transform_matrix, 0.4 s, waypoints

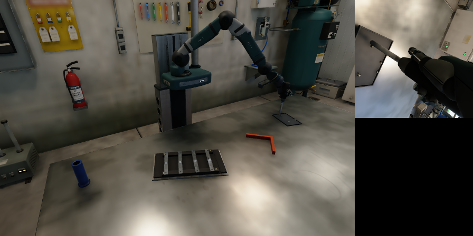R 531 493 146, 85 6 -52, -29 88 -37, 0, tips 66 96 79, 21 41 80, 6 35 72. Base. Camera 1212 -543 600, -81 35 -47, 42 91 -5
matrix: -0.433 -0.295 0.852 0.531 -0.472 0.879 0.064 0.493 -0.767 -0.375 -0.520 0.146; gripper: 0.000; thumb: 0.066 0.096 0.079; index: 0.021 0.041 0.080; middle: 0.006 0.035 0.072
base: 0.000 0.000 0.000

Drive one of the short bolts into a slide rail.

matrix: -0.435 -0.296 0.850 0.533 -0.469 0.881 0.066 0.497 -0.768 -0.370 -0.522 0.136; thumb: 0.064 0.095 0.080; index: 0.021 0.039 0.074; middle: 0.006 0.038 0.063
base: 0.000 0.000 -0.001
